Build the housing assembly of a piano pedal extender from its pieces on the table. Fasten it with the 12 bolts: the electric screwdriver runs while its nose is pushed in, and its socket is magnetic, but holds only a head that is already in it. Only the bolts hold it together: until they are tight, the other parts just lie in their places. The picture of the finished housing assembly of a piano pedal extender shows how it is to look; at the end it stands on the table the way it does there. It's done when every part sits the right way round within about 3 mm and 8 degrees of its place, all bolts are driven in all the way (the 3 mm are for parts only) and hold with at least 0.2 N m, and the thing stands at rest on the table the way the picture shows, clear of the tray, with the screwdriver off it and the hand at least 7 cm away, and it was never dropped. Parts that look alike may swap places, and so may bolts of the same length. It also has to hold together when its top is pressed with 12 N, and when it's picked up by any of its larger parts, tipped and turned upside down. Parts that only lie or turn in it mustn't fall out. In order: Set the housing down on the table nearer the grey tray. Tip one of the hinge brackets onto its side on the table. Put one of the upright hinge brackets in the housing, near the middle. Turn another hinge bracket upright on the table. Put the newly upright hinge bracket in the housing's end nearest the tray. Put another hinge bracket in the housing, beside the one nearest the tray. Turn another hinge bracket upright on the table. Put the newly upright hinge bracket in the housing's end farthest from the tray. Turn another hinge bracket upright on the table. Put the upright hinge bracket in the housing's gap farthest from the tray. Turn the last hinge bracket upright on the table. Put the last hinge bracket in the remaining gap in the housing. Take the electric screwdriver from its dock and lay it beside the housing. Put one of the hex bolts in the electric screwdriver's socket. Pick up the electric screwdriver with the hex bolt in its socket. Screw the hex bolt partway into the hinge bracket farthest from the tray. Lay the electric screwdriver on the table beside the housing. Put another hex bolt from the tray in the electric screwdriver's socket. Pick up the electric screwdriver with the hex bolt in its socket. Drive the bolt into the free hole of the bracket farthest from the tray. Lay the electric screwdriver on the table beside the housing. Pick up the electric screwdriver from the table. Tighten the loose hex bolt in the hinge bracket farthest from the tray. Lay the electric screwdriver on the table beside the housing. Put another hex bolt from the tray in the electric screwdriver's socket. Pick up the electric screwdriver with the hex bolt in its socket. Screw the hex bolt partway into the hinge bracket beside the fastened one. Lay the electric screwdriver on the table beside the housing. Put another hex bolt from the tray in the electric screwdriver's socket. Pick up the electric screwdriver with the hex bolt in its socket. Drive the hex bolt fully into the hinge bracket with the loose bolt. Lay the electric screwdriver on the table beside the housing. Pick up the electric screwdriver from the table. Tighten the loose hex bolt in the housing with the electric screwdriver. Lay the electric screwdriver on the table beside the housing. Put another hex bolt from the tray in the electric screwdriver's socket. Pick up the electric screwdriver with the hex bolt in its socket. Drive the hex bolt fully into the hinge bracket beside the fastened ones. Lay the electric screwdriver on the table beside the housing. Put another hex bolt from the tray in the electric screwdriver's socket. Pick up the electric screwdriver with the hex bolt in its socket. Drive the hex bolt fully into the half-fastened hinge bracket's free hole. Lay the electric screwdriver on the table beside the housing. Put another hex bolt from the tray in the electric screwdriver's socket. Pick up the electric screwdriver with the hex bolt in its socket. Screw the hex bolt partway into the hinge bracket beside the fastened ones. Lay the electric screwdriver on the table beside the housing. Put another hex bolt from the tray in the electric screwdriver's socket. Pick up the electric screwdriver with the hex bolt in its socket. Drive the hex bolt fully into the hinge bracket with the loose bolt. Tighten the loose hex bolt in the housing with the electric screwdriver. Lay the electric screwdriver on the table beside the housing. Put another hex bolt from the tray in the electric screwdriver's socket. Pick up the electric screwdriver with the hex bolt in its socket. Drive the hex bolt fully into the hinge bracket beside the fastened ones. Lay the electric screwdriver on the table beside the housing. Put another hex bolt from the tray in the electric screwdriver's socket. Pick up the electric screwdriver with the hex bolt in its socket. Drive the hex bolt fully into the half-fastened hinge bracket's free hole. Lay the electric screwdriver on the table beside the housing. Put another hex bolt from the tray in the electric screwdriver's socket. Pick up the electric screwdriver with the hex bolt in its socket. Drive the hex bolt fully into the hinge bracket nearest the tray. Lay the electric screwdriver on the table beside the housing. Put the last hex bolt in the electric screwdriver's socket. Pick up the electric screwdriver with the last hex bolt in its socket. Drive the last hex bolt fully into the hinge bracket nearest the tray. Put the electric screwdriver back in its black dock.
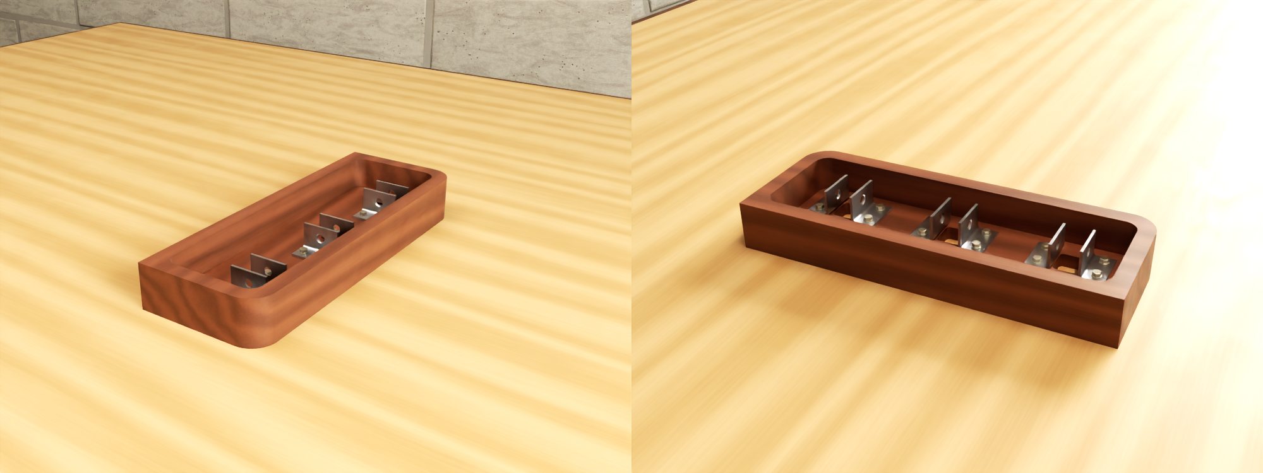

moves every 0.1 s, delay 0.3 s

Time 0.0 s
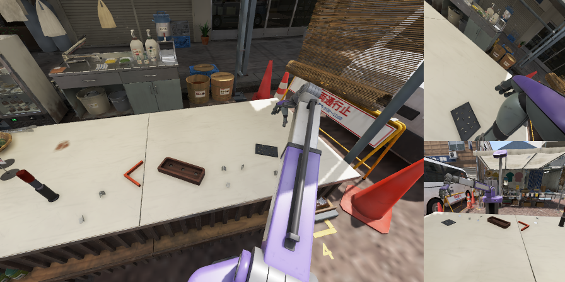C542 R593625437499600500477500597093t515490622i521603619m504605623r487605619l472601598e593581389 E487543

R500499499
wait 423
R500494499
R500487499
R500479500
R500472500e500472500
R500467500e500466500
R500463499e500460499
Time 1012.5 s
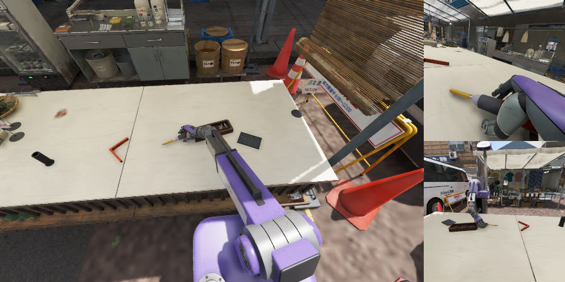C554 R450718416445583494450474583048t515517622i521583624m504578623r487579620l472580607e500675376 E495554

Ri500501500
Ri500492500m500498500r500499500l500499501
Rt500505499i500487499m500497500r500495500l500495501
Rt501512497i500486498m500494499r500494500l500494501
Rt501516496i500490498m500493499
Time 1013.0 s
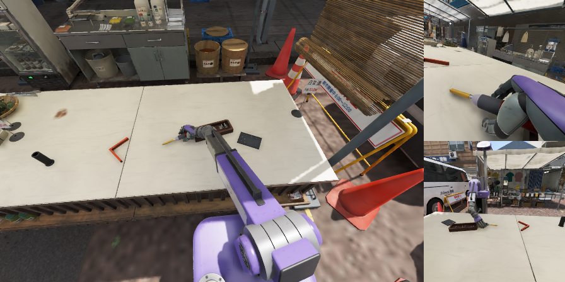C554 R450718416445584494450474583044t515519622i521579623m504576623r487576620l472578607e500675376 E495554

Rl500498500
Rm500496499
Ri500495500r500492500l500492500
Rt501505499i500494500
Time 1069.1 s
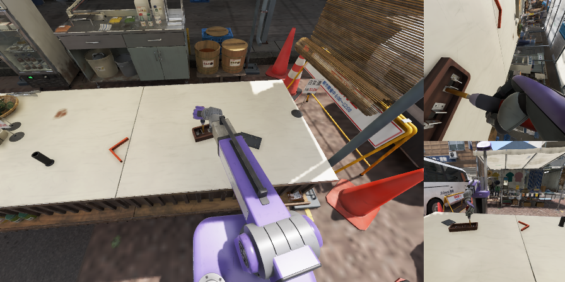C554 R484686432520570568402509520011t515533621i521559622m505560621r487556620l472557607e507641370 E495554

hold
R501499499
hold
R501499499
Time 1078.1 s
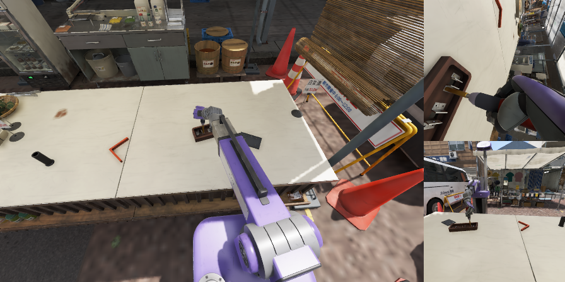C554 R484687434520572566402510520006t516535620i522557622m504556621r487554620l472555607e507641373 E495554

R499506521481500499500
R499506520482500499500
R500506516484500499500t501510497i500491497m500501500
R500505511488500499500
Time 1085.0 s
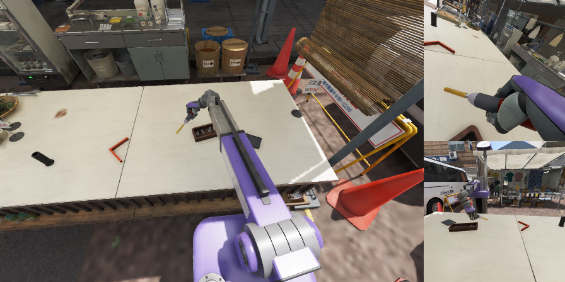C554 R464691434479597489425492565007t516535620i521557622m504557621r487554620l472555607e504641399 E495554

R481528474498513514500
R482529477499511512500
R486530481499509509500
R493528488499506506500
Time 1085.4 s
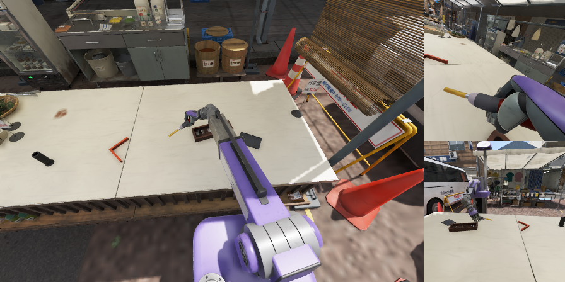C554 R458699425460591489440483578007t516535620i521557622m504557621r487554620l472555607e503653387 E495554

R498521493
R501511498500502502500
hold
R502498499500500500500
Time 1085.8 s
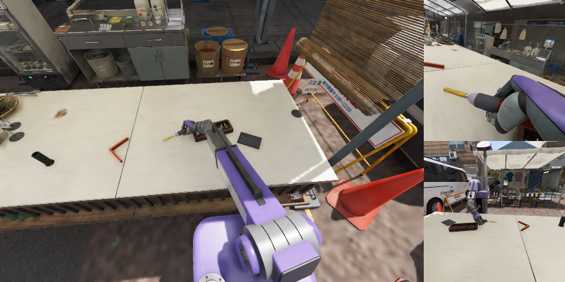C554 R451711418447585493453478585007t515535620i521557622m504557621r487554620l472555607e500667377 E495554

hold
hold
hold
hold
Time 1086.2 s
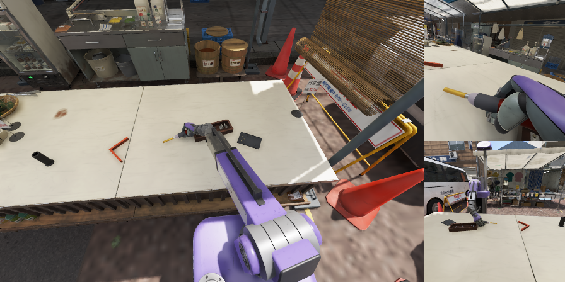C554 R451714418446584494455477586007t515535620i521557622m504557621r487554620l472555607e501671376 E495554

Rt502511497
hold
hold
Rt502511496
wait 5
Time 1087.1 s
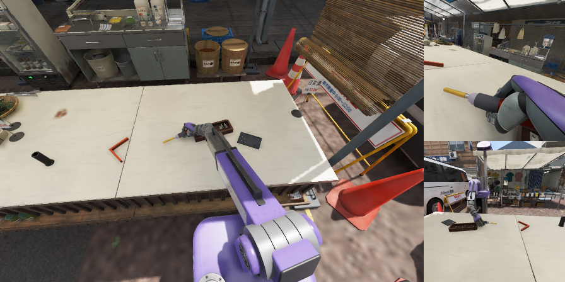C554 R451714418446584494454477586007t516535620i521557622m504557621r487554620l472555607e501670376 E495554

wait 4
R500500499500501500500t501510497
R499503499500502498500
R498505498
R499506498501501498500
R501506499
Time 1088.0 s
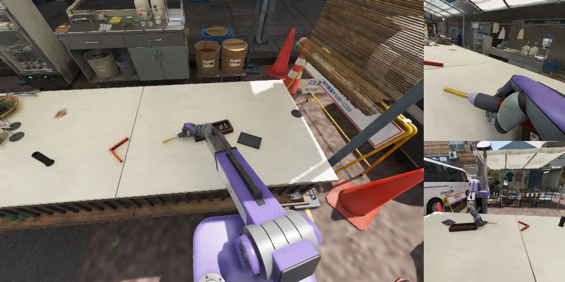C554 R451715418446584494455477586007t516535620i521557622m504557621r487554620l472555607e500670376 E495554

R501505499
R501503499t501505499i500496499
Rt501500500i500501500
Rt500499500m500501500r500501500l500501500
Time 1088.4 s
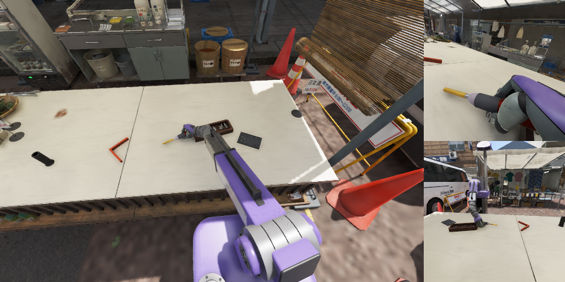C554 R451718418448586496456478587007t515535620i521557622m504557621r487554620l472555607e499672375 E495554

hold
Rt500500499i500501500m500502500r500502500l500502500
Rm500502500r500502500l500502500
Rt500500499i500502500m500502500r500503500l500503500
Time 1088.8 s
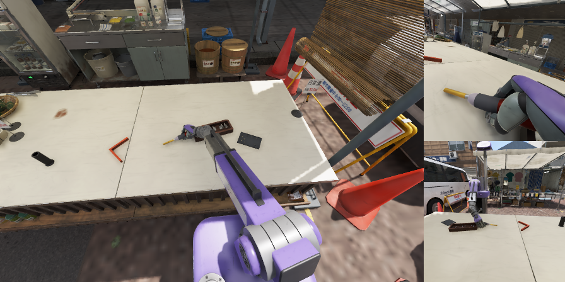C554 R451719418448586496455478587011t515532621i521558622m504558621r487554620l472555607e499673375 E495554

Rl500502500
Rt500498500i500503501m500504501r500504500l500504500
Rt500493501i500511501m500508501r500507500l499509500
Rt500491501i500510500m500508501r501507499l500511500
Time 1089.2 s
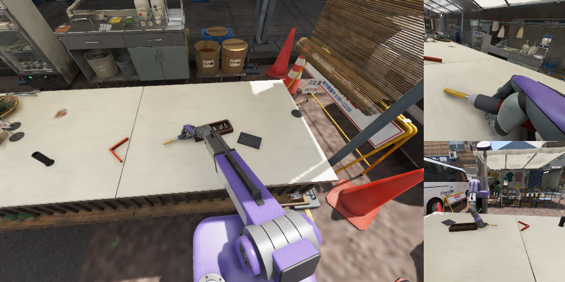C554 R450718418448586496456478587014t515531620i521560622m504560621r487557620l473558608e499673375 E495554

Rt500494501i500506500r500510500l500510500
Rt500499501
Rt500502501m500501500
Rt500499500i500503500m500504500r500505500l501502500
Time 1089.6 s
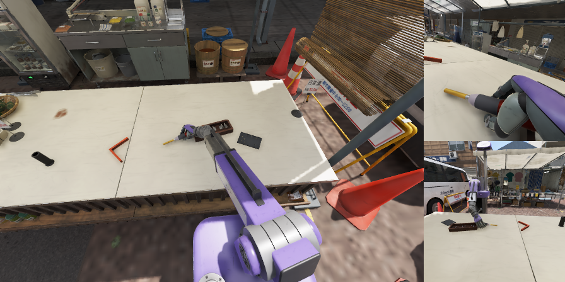C554 R450718418448586496455478587029t515524621i521569623m504568623r488564619l472567608e499673375 E495554

Rt500496500i500505500m500506500r500506500l501504500
hold
Rl499504500
Rl499503500
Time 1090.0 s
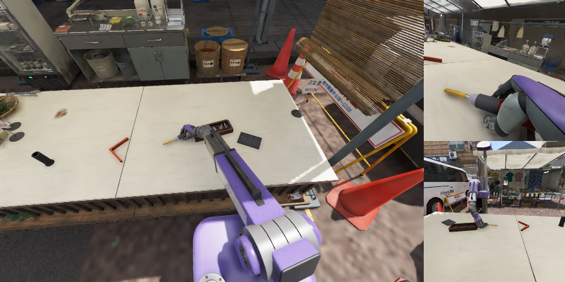C554 R451718418448586496455478587032t515524622i521571623m504571623r487571620l473572608e499673375 E495554

hold
Rt500497500i500503500m500503500r500503500l500504499
Rt500494500i500506500m500507500r500506500l500506499
R501498500t500493500i500507500r500507500l500506499
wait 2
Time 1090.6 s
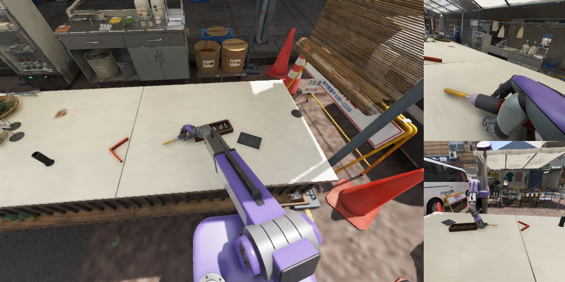C554 R451718418448586496455478587041t515520622i521575623m504575623r487576620l472578607e499673375 E495554

hold
hold
hold
R501497498
R501493497
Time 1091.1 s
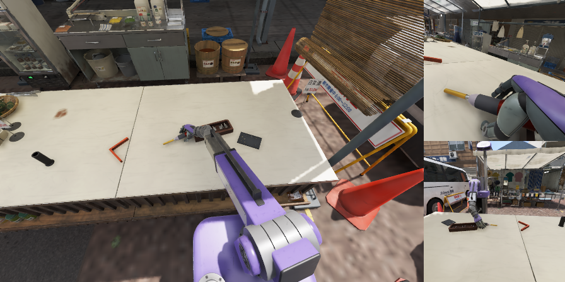C554 R451718418448586496455478587054t515513622i522582623m504582623r487583620l472584606e499673375 E495554

R502487495
R503479493
R504473493
R503468495
R502470498
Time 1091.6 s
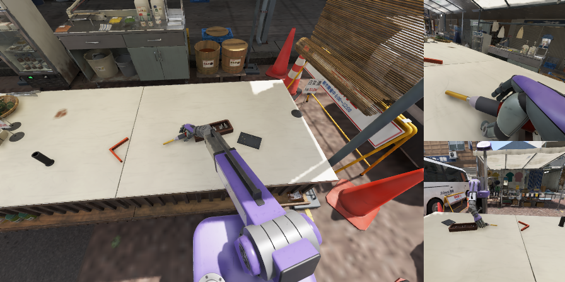C554 R451715417448586496455478587054t515513622i522582623m504582623r487583620l472584606e499671375 E495554

R501480499
hold
hold
R501499500
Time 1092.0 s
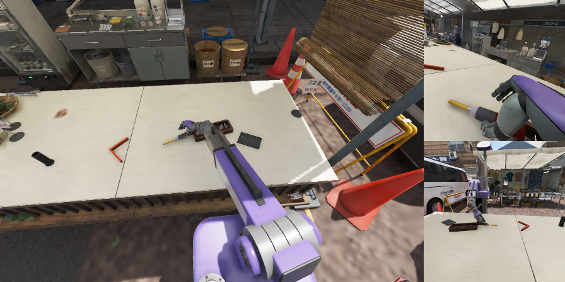C554 R451704415449586496455478587054t515513622i522582623m504582623r487583620l472584606e500662372 E495554

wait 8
R501500499500499501500
R500504499500497503500
R499507500501495504500
R499508500502494505500
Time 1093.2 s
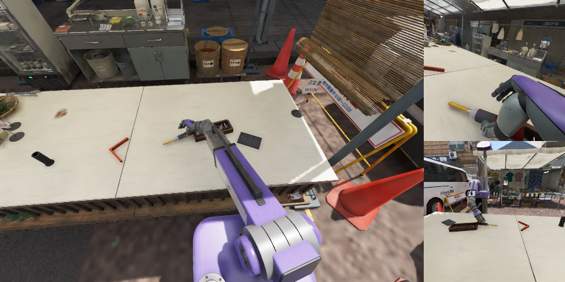C554 R452704415448586495455478587054t515513622i522582623m504582623r487583620l472584606e500660372 E495554

R500507500502494504500
R501503500501496503500
hold
hold
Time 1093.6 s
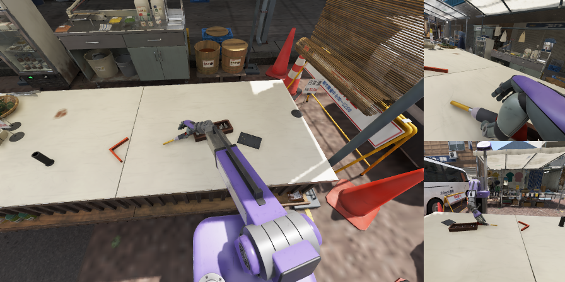C554 R451706415445583494452475584054t515513622i522582623m504582623r487583620l472584606e501664374 E495554

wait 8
R501501499
R500506498500500499500
R499512498500501498500
R498517500
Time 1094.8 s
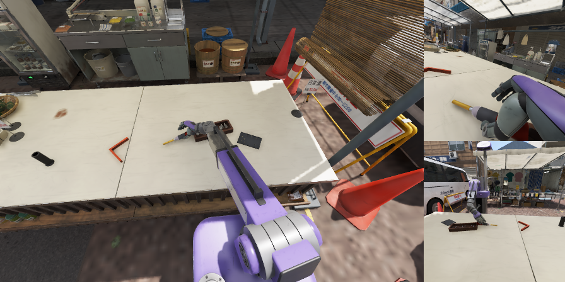C554 R451707415443582492450473582054t515513622i522582623m504582623r487583620l472584606e502666376 E495554

R498518503
R498517504
R499514504
R499511502
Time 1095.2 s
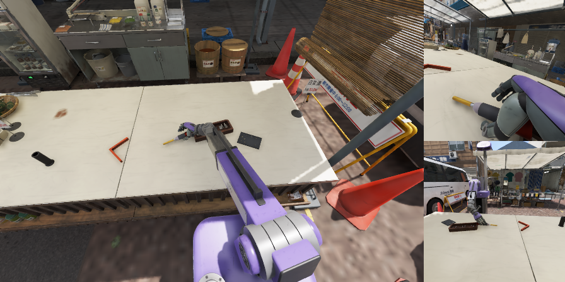C554 R450711415445583493450474582054t515513622i522582623m504582623r487583620l472584606e501669375 E495554

R500506502t500502500i499498500m500498500r500498500l500498500
Rt500505500i499495500m500495500r500495500l500495501
R501501500i500495500l500497501
Ri500496500m500496500r500496500l500500501
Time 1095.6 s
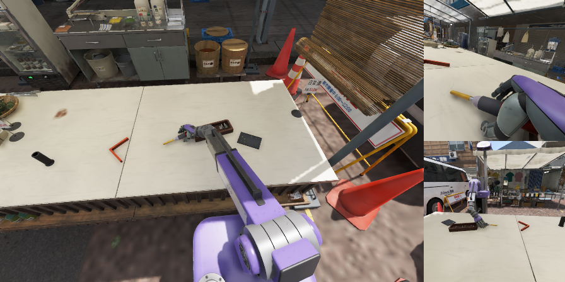C554 R449717417445583493450474582054t515513622i522582623m504582623r487583620l472584606e500674377 E495554

Rl500499500
Rt500501500l500498500
Rt500498500i500499500
Rt500503499i500496500m500498500
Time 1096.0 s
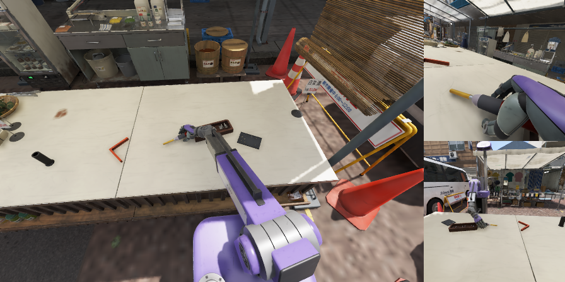C554 R449718417445583493450474582045t515517622i521577623m504577623r487578620l473580607e500675377 E495554

Rt501509498i500493499m500496499r500494500l500494501
Rt501514497i500491499m500495499
Rt501513497i500492499m500495499
Rt500509498i500494499m500496499r500498500
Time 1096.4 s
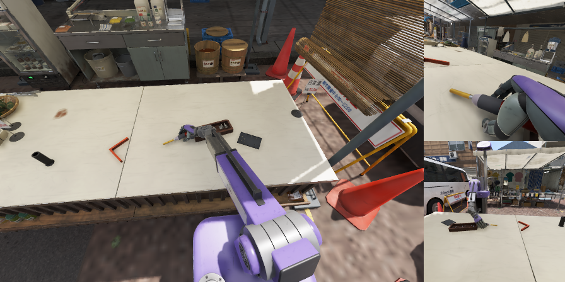C554 R449718417446584493450474582041t515519622i521574623m504575623r487577620l473578607e500675377 E495554

Rt500506499i500495500m500496500r500494500l500494500
Rt500506499i500496500m500496500r500494500
Rt501506499i500497500m500496500r500494500l500494500
Rt500502500i500499500m500498500r500496500l499496500
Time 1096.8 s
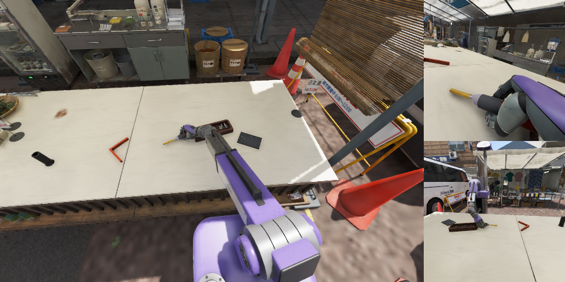C554 R449718417446584493450474582022t516530619i521565622m504569621r487571620l473573608e500675377 E495554

Rt500503500i500498500m500498501r500496500l499496500
Rt501507498i500496499m500498500
Ri500495499r500499500l500499500
Rt501510497i500493498m500496499r500498500l500498500
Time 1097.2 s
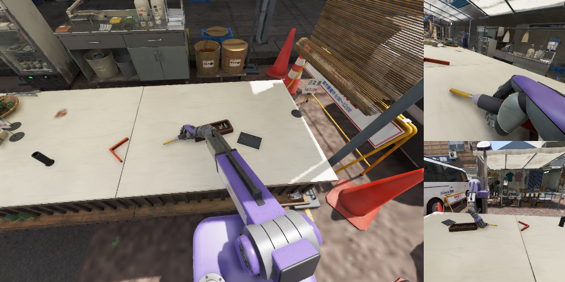C554 R449718417446584493450474582018t515531620i521564622m504565621r487564620l473566608e500675377 E495554

Ri500494499l500498500
hold
Ri500493499r500498500l500498500
Rm500499500
Rt502510497
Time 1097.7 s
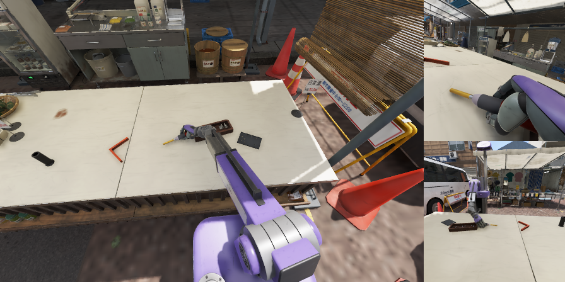C554 R449718417446584493450474582014t515533620i521563622m504561621r487560620l472562608e500675377 E495554

Ri499492498m500499500r500499500l500499500
Rm500499500r500499500l500499500
hold
Rt502511497i500492498r500499500l500499500
Rm500499500
hold
Ri500491498r500499500l500499500
hold
hold
Rt502511496m500499500
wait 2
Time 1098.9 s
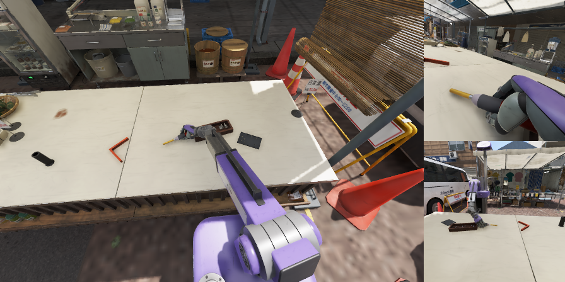C554 R449718417445583493450474582012t515533620i522563623m505558621r488557620l473559608e500675377 E495554

R500499499
R499490500
R499478500500499500500
R504465505502497497500t502512496i499491498
R511456509504495492500t503512496
R517455515505493488500
R520458518506491485500t504513496
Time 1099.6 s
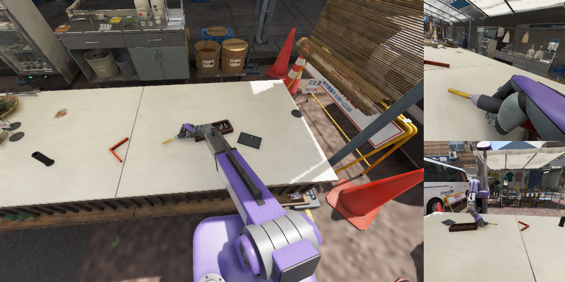C554 R449714417446584493449474582012t514533621i522562623m505558621r488557620l473559608e500672377 E495554

R521464519508490484500
R520467518509490483500
R518469516509490484500
R516470514509490484500
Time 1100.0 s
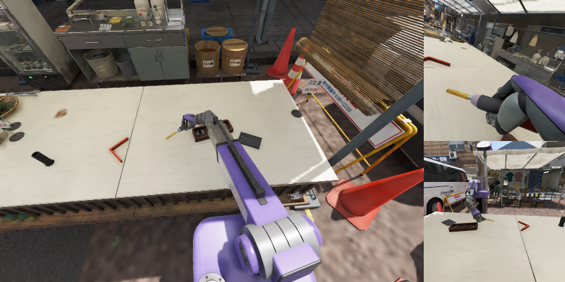C554 R455699423460592494437478575013t514532621i521562623m505558621r488557620l473559608e502656382 E495554

R514473513510491485500
R513476511511491484500
R511479508511490485500
R509481506511490485500
